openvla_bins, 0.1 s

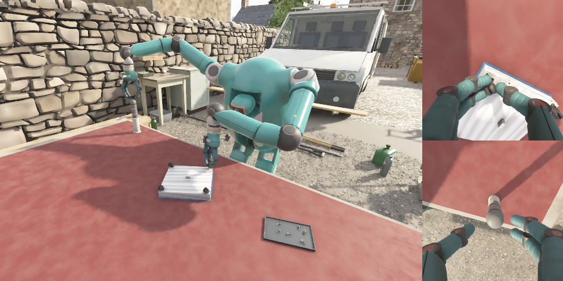R -479 -276 1284, -2 91 42, -95 -15 27, 53, tips 0 -36 146, 12 35 147, -12 34 147. L -4 105 938, -10 95 31, 40 32 -86, 8, tips 0 12 145, 12 -10 146, -12 -14 146. Base. Camera 1312, 2 -90 -43

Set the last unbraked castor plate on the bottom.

128 128 128 128 128 128 109 128 128 128 128 128 128 128 128 128 128 129 128 128 128 128 0 128 128 128 128 128 128 128 128 128 128 128 128
